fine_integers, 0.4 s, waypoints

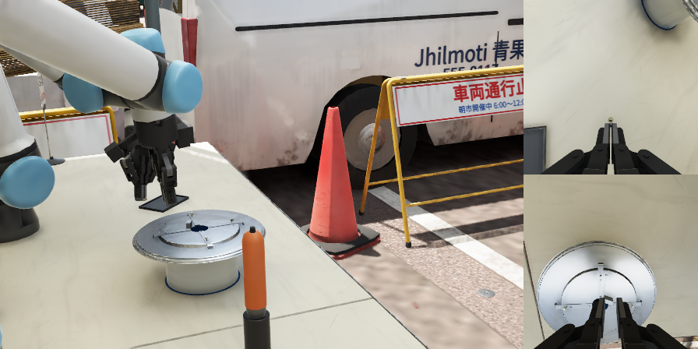R 388 11 184, 11 10 -99, -3 99 9, 15. L 374 337 85, -14 -38 -91, -68 -63 37, 2. Camera 213 -1107 557, 29 91 -30, 95 -32 -4
38830,1071,18388,-428,30298,1462,1511,37410,33722,8466,25182,-10432,246,161

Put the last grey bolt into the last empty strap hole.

36143,5545,19108,-7899,28787,3169,1458,35043,27152,10700,20250,-13631,2282,0
